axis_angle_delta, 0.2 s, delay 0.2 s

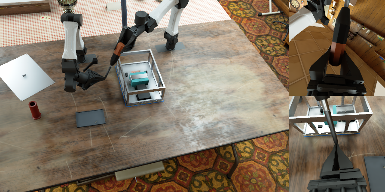R 344 -212 876, 5 80 -60, 99 4 13, 2. L 322 -126 1046, 66 -75 8, 75 64 -19, 34. Camera 1401 -410 2071, -58 25 -78, 29 95 9

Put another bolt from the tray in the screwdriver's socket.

right position: 0.0 0.0 -0.2; rotation: -0.57 0.73 0.38 0.3; gripper: 0.1
left position: 0.0 -0.1 -0.2; rotation: 0.96 0.13 -0.26 0.4; gripper: 2.4
